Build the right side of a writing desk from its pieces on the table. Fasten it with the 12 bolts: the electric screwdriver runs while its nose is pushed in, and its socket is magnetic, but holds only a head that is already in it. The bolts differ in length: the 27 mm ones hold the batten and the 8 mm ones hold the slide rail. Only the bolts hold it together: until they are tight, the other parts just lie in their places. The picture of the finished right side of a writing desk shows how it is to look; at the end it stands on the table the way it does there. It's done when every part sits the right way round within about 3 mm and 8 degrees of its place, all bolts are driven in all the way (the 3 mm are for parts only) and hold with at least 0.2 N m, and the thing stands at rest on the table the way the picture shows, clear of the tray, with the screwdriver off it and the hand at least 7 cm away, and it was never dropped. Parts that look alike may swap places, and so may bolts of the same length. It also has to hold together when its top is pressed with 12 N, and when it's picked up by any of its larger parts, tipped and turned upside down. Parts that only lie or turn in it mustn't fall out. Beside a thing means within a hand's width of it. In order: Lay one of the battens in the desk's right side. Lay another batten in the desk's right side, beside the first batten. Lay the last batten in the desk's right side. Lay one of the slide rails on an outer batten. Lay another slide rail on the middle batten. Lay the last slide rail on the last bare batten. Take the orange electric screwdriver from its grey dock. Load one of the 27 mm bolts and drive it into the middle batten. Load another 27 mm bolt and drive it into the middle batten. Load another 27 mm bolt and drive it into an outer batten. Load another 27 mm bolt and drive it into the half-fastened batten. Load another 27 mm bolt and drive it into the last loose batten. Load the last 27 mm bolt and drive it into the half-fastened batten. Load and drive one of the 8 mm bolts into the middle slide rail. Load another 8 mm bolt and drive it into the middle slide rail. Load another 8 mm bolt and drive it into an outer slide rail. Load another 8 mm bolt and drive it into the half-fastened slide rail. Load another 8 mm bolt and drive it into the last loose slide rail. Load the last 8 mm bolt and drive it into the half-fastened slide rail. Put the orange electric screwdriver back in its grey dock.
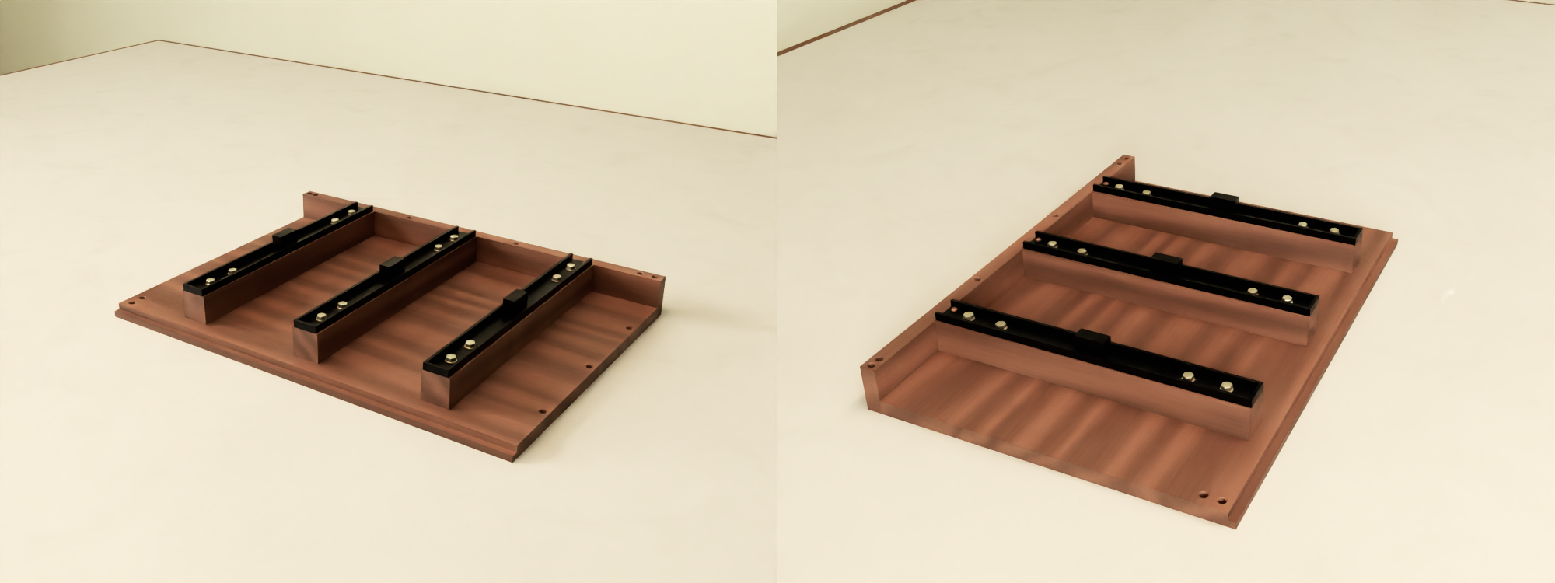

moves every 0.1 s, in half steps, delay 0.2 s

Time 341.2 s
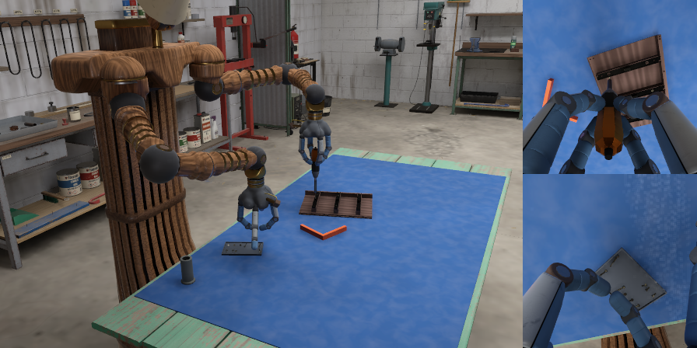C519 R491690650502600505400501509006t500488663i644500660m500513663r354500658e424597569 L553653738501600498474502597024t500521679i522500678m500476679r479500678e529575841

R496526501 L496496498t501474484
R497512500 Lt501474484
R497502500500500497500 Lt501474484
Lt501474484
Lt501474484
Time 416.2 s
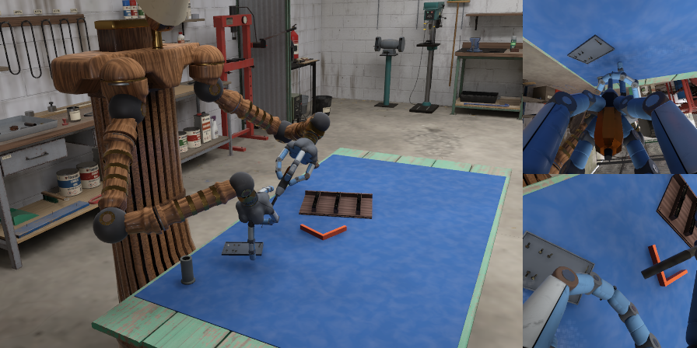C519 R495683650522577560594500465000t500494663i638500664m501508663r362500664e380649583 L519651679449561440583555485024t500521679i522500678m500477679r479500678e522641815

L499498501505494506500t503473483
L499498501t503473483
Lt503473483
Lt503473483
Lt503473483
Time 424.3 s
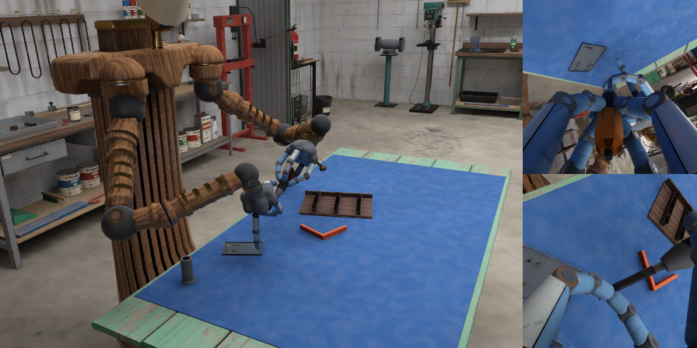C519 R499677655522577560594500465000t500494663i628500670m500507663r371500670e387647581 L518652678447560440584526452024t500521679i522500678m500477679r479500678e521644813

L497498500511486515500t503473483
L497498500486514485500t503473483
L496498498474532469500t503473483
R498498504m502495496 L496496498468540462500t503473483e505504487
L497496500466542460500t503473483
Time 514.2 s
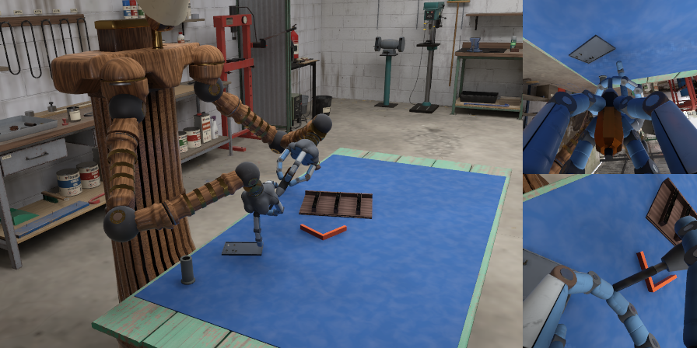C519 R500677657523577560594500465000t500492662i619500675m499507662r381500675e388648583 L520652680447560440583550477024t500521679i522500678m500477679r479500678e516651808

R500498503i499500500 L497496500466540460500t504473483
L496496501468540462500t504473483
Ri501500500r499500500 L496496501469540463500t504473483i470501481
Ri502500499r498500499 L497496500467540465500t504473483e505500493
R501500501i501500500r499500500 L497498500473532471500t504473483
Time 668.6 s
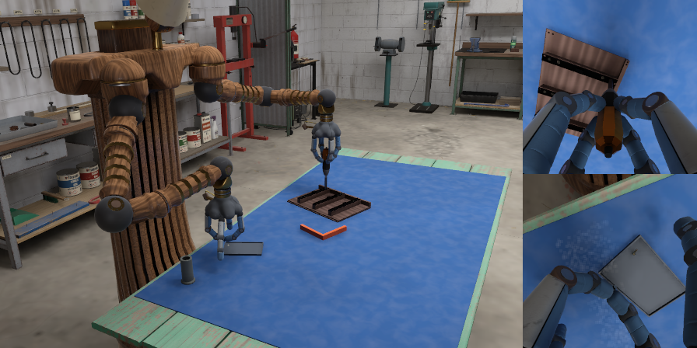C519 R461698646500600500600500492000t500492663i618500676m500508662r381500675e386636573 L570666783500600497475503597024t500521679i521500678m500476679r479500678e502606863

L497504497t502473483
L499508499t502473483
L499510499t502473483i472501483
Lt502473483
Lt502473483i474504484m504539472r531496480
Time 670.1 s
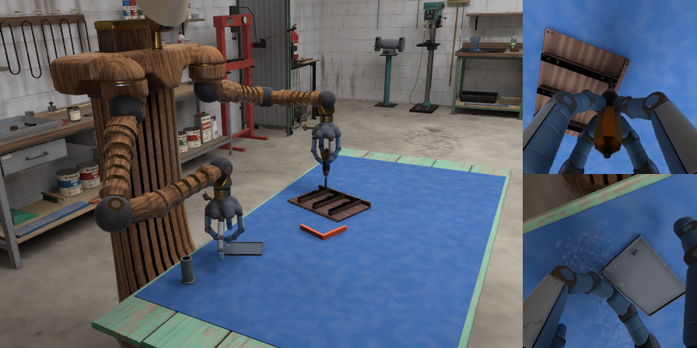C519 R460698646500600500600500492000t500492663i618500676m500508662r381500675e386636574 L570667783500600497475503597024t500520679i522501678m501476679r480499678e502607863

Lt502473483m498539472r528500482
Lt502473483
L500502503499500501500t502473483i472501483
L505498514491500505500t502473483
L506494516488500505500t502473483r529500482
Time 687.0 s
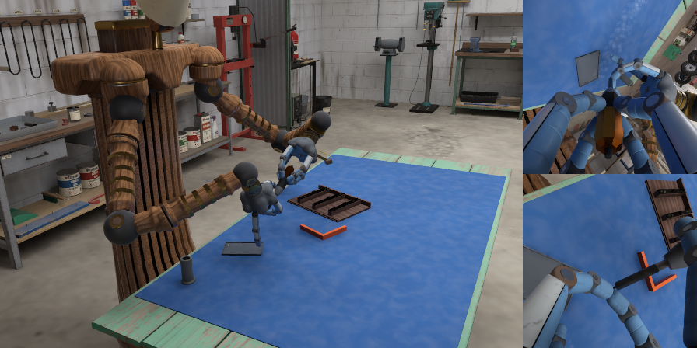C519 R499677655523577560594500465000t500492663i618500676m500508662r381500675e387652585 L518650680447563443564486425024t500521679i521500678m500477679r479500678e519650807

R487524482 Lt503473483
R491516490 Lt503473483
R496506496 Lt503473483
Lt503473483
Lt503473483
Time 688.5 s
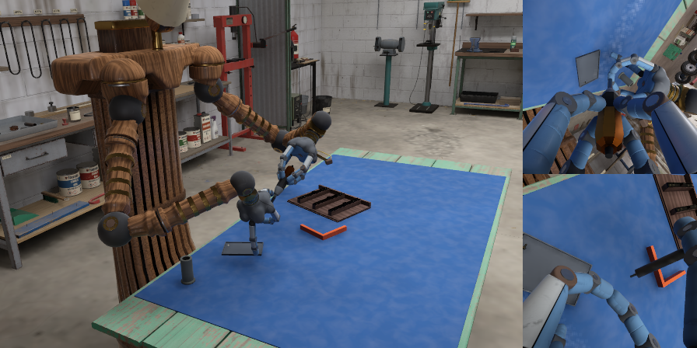C519 R496683651523577560594500465000t500492663i618500676m500508662r381500675e381655587 L518650680447563443564486424024t500521679i521500678m500477679r479500678e519650807

Lt503473483
Lt503473483
R494498500 L500496503t503473483
R486496491t500499498i508500496m500500498r492500496 L509488510t503473483
R474492483497496497500t500498500i517500490m500502500r483500490 L522478521501498501500t503473483e515478511
R461488481489478485500t500496500i522500486m500505501r479500486e472480482 L538470533514486506500t503473483
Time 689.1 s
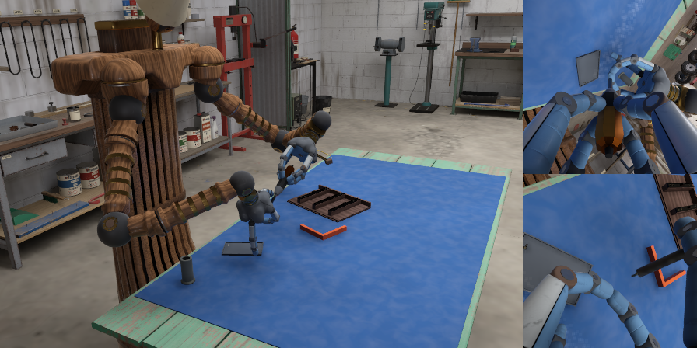C519 R495683651523577560594500465000t500492663i619500676m500508662r381500675e381655587 L519650680447563443564486424024t500521679i521500678m500476679r479500678e519650807

R455490484478460474500i519500487r481500487 L551466543528474512500t503473483
R462496497473446468500t500497501i512500491r489500492 L551474543540462517500t503473483
R473502509470438465500r494500495 L544486539550452522500t503473483
R480506513470434465500i502500498 L541492533551444523500t503473483e535434520
R480506513470434468500 L538494533549442520500t503473483
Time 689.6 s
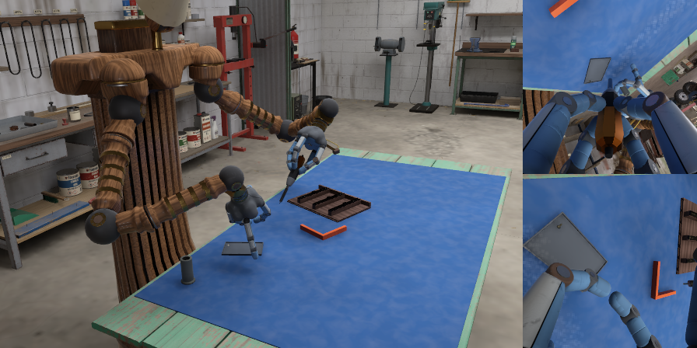C519 R486681647521581555598479493005t500488662i644500659m500512663r356500659e374650583 L530644689451569447578506437024t500521679i521500678m500477679r479500678e525639813

R478506518472432469500 L538496533547440516500t503473483
R478504518473432471500i502500498e522460474 L538494533546438515500t503473483i471501482e525436512
R478504515473432473500i503500497 L537494531543436514500t503473483
R478504515474430475500 L537492531542434513500t503473483
R478506512475428476500 L535492533541432509500t503473483e519440509
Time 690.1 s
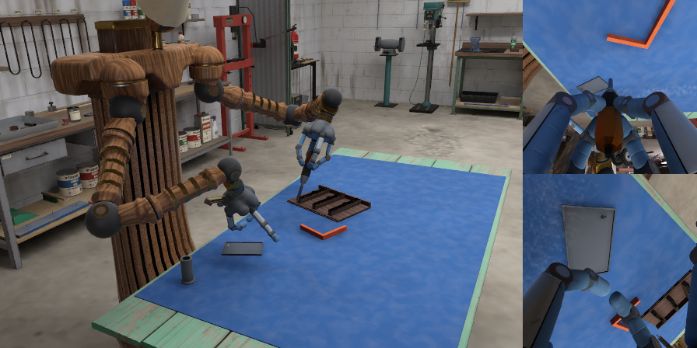C519 R480683651516590541563459566006t500487663i644500660m500513663r354500657e377641576 L543644699465585461591540507024t500521679i521500678m500477679r479500678e533622818

R478506512475428479500 L535492533538432506500t503473483
R477506513477428481500 L535496535534430504500t503473483e512448508
R475506515478426482500 L537498537532428503500t503473483
R474506516478426485500 L538496536530428500500t503473483
R477506516478426488500 L540496531527426497500t503473483e511454498
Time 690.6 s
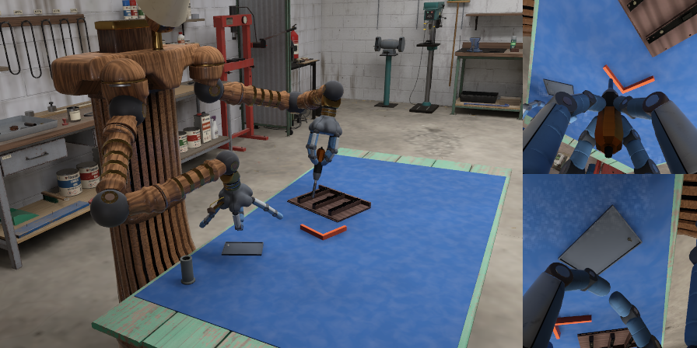C519 R474686655511595529495472596006t500487663i644500660m500513663r354500657e385629570 L554644709480595475559532574024t500521679i521500678m500477679r479500678e537606821

R478506515479424489500 L538494530526424495500t503473483
R475506515481424491500 L533498530523426492500t503473483
R475506515482424492500 L530516530519434491500t503473483e504478496
R475504515483422496500 L529532525514446492500t503473483
R475504515483422499500 L516534515509468495500t503473483
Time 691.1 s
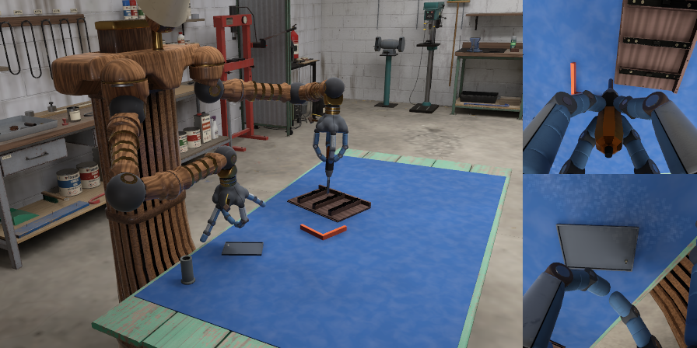C519 R468688659506599515428494569006t500487663i644500660m500513663r354500657e399616566 L566645718496600491495508600024t500521679i521500678m500477679r479500678e539596822

R478510515483426499500 L503528506t503473483
R481526512487434501500 L497514500t503473483
R484540509490446501500 Lt503473483
R491540505493470501500 L496494498t503473483
R499530501499490501500 Lt503473483
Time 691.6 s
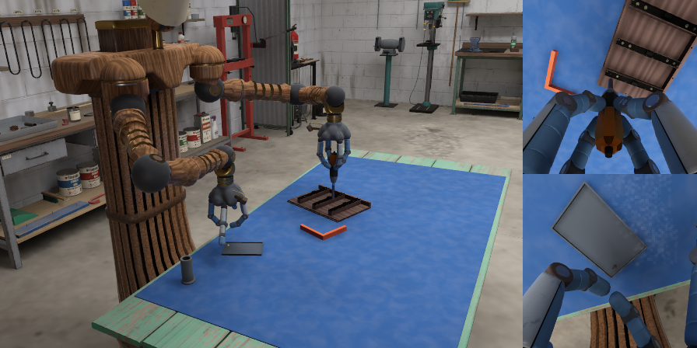C519 R463692662501600503401501511006t500487663i644500660m500513663r354500657e417603567 L570653721500600497475503597024t500521679i521500678m500477679r479500678e539597822

R499514501 Lt503473483
Lt503473483
Lt503473483m500539472
Lt503473483
R499500499 Lt503473483
Lt503473483
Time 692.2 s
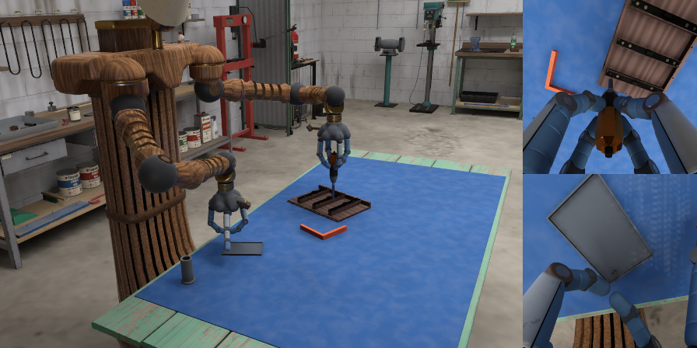C519 R462698662500600500400500497006t500487663i644500660m500513663r354500657e422604569 L569652721500600496475504597024t500521679i521500678m500477679r479500678e539597823

Lt503473483
Lt503473483
Lt503473483
Lt503473483
Lt503473483
Lt503473483
Lt503473483
Lt503473483
Lt503473483
Lt503473483
Lt503473483
L497498500t503473483
L496510501t503473483
L496522501t503473483
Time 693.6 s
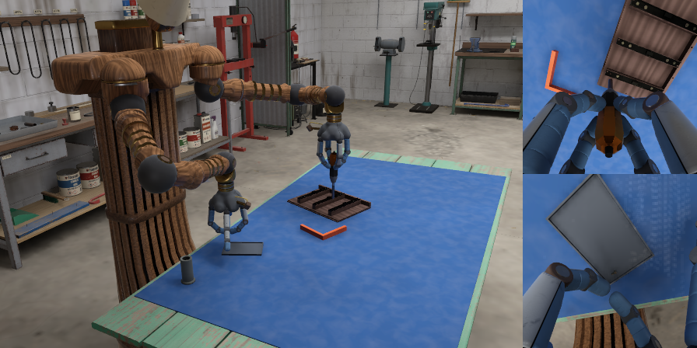C519 R462698662500600500400500497006t500487663i644500660m500513663r354500657e421604569 L569652721500600496475504597024t500521679i521500678m500477679r479500678e539597823

L496534501t503473483e499518499
L496540501t503473483
L496530501t503473483
R497498500 L496516501t503473483
Lt503473483
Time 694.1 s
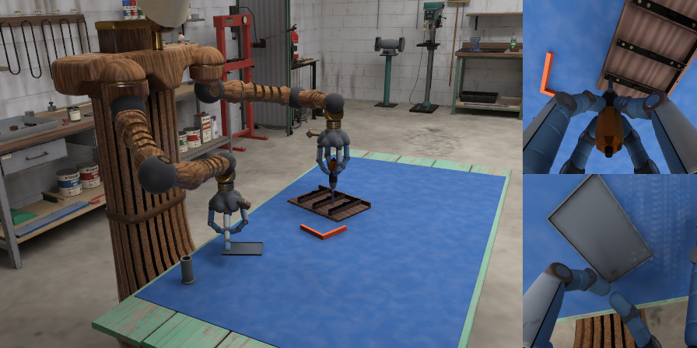C519 R462698662500600500400500497006t500487663i644500660m500513663r354500657e421605569 L569661722500600496475503597024t500521679i521500678m500477679r479500678e538601823

L496498498t503473483
Lt503473483
Lt503473483
Lt503473483
Lt503473483
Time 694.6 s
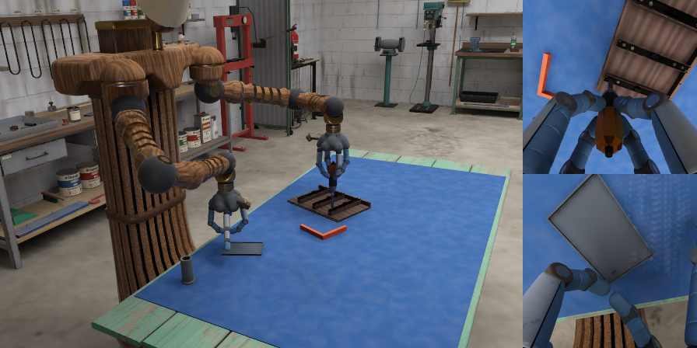C519 R462698662500600500400500497006t500487663i644500660m500513663r354500657e422605569 L569663722500600496475504597024t500521679i521500678m500477679r479500678e537603823

Lt503473483m500539473
Lt503473483
L500496500t503473483
L500498500t503473483
L499500499t503473483
L497502500t503473483
L497502500t503473483
L496500501t503473483
Lt503473483
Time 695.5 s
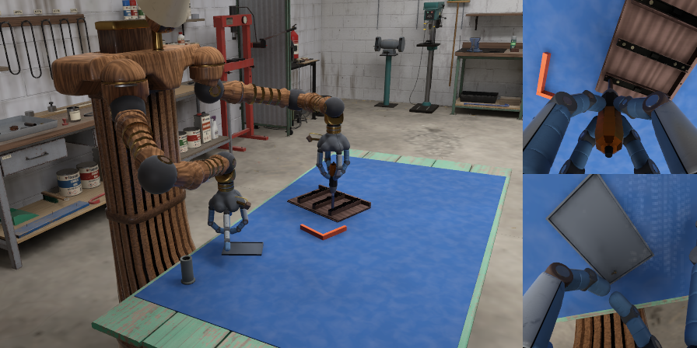C519 R462698662500600500400500497006t500487663i644500660m500513663r354500657e422605569 L569664721500600496475504597024t500521679i521500678m500477679r479500678e537603823

Lt503473483
Lt503473483
Lt503473483
Lt503473483
Lt503473483
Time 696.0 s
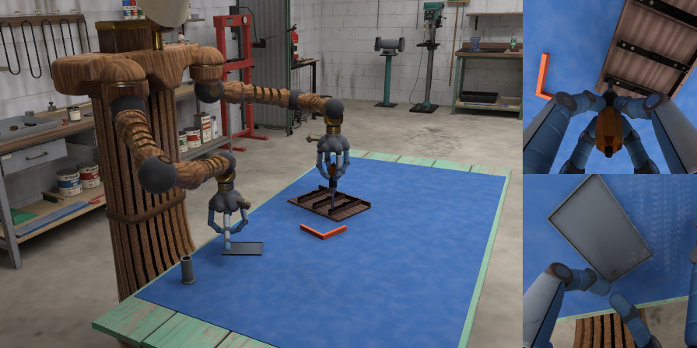C519 R462698662500600500400500497006t500487663i644500660m500513663r354500657e422605569 L569665722500600496475504597024t500521679i521500678m500477679r479500678e537604823

Lt503473483
Lt503473483
L499496499t503473483
Lt503473483
L497496497t503473483
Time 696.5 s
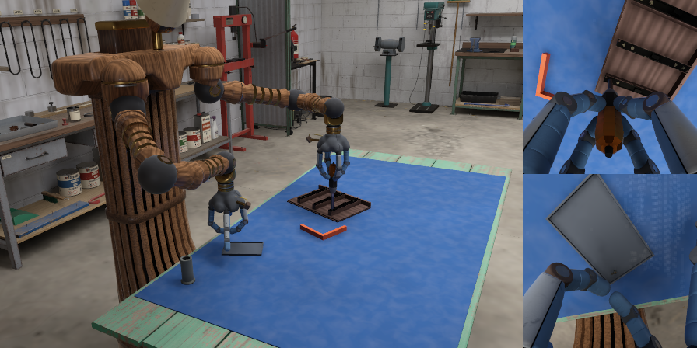C519 R462698662500600500400500497006t500487663i644500660m500513663r354500657e422605569 L569665722500600496475504597024t500521679i521500678m500477679r479500678e537604823

Lt503473483
Lt503473483
Lt503473483
Lt503473483
Lt503473483
Lt503473483m499539473
Lt503473483
Lt503473483
Lt503473483
Lt503473483
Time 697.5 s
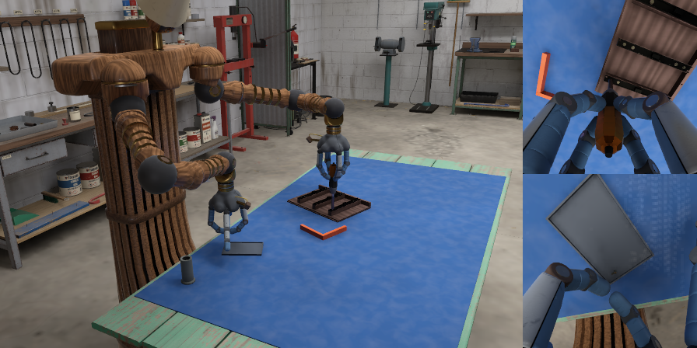C519 R462698662500600500400500497006t500487663i644500660m500513663r354500657e422605569 L569665721500600496475504597024t500521679i521500678m500477679r479500678e537604823

Lt503473483
Lt503473483
Lt503473483
Lt503473483
Lt503473483
L497498500t503473483
L497502500t503473483
L497504500t503473483
Lt503473484
Lt503473484
Lt503473483
Lt503473483
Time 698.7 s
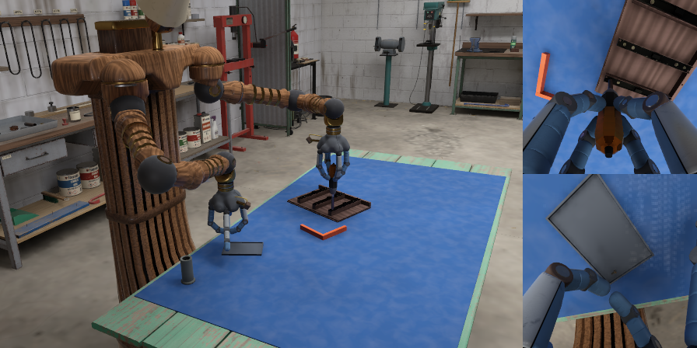C519 R462698662500600500400500497006t500487663i644500660m500513663r354500657e422605569 L569665721500600496475504597024t500521679i521500678m500477679r479500678e537604823

L497502500t503473483e499516493
L497504500t503473483
Lt503473483
L499504499t503473483
Lt503473483
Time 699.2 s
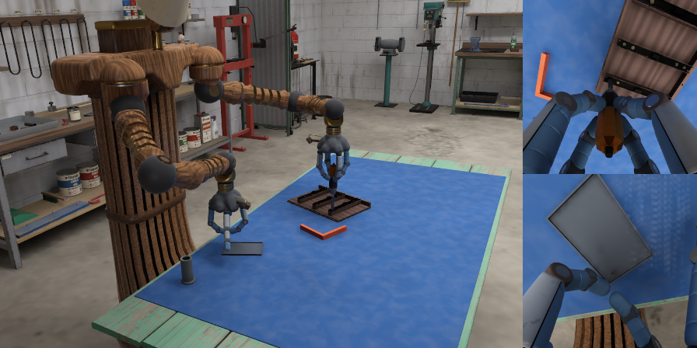C519 R462698662500600500400500497006t500487663i644500660m500513663r354500657e421605569 L569665721500600496475504597024t500521679i521500678m500477679r479500678e537606823

L496506498t503473483
Lt503473483
Lt503473483
L497504500t503473483
L497506500t503473483
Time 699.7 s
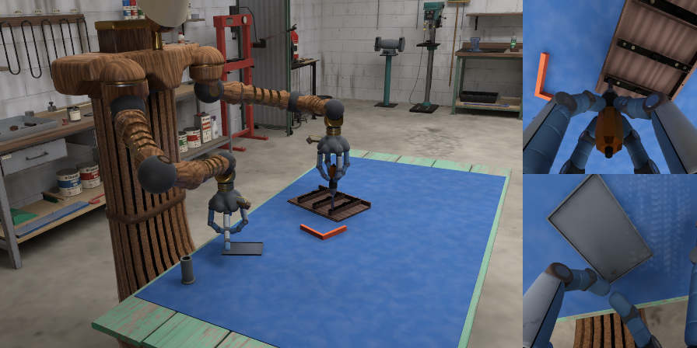C519 R462698662500600500400500497006t500487663i644500660m500513663r354500657e421605569 L569666721500600497475503597024t500521679i521500678m500477679r479500678e537606822

Lt503473483
Lt503473483
Lt503473483
Lt503473483
L497506500t503473483
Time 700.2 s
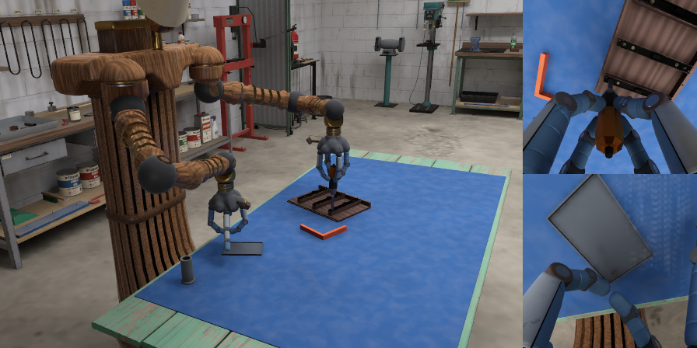C519 R462698662500600500400500497006t500487663i644500660m500513663r354500657e421605569 L569666721500600497475503597024t500521679i521500678m500477679r479500678e537606823

R497502500 Lt503473483
R497512500500502506500 Lt503473483m500539473
R499526499500504511500 Lt503473483
R500538497499506517500 L497506497t503473483
R500544494499506520500 Lt503473483
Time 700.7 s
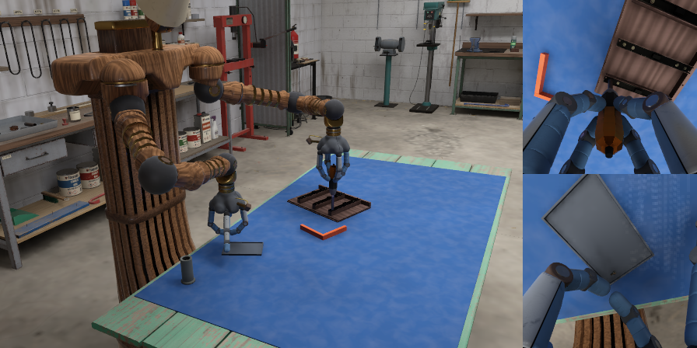C519 R462700662497600500400497498006t500487663i644500660m500513663r354500657e422605570 L569666722500600496475503597024t500521679i521500678m500477679r479500678e537606823

R499534496499504514500 Lt503473483
R497520500500502506500 L497506500t503473483
R497512500 Lt503473483
R497510500 Lt503473483
R497506500 Lt503473483
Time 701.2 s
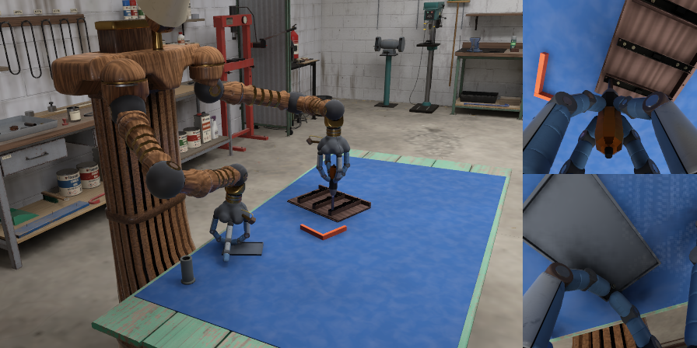C519 R461709661485599500401485502006t500487663i644500660m500513663r354500657e426610573 L569667721500600497475503597024t500521679i521500678m500477679r479500678e537606822

Lt503473483
Rt500502501i502500498m500498501 L497506500t503473483
Rt500504501m500496501 Lt503473483
Rt500504501 L497506500t503473483
Rt500504501m500496501 Lt503473483
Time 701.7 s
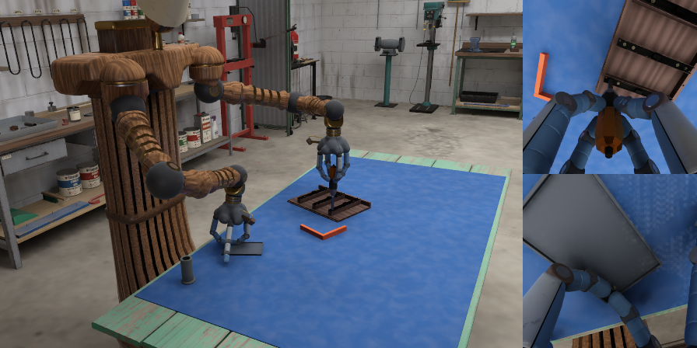C519 R461710661485599500401485502002t500489662i643500660m500511662r354500657e426611573 L569667721500600496475503597024t500521679i521500678m500477679r479500678e537607822

Rt500501499m500499499r501500501 Lt503473483
R497504500t500502498i499500500m500495497r506500505 L499506499t503473483
Rt500503497i495500504m500495496r508500506 Lt503473483
Rt500503498i493500505r508500506 L496506498t503473483
Ri495500503r508500506 Lt503473483
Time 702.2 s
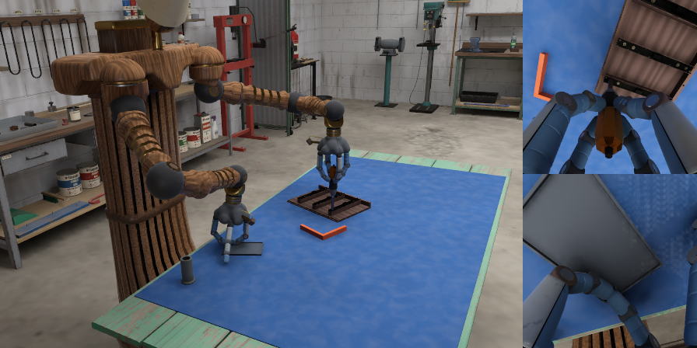C519 R461710661485599500401485502000t500493662i640500663m500508662r357500660e426611573 L569667721500600496475504597024t500521679i521500678m500477679r479500678e536607822

Ri497500502r508500505 Lt502473483i473506483m507539473r531495480
Rr508500505 Lt502474484i475509484m511539473r532492480
Ri498500501r508500505 L497508500t502474483
Lt502473483i474504483r530497481
L497506500500500500500t502473484i473503484
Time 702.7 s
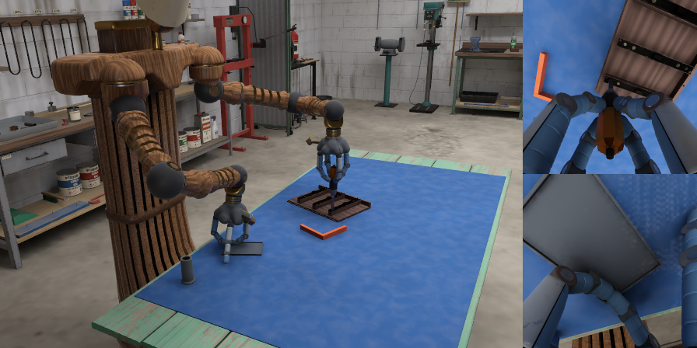C519 R461710661485599500401485502000t500493662i632500669m500508662r366500666e426611573 L569667721500600496475504597024t500521679i521500678m499477679r478500678e537607822

R497498500r508500505 Lt502473484i472502483
R497488500i499500501 L500508500t502473483i471502482m500539473
R496470501500500492500r507500504 Lt502473483r529500482
R496450504501500480500r506500504 L497506500t502473483i472501483
R496448504501500480500r506500503 Lt502473483
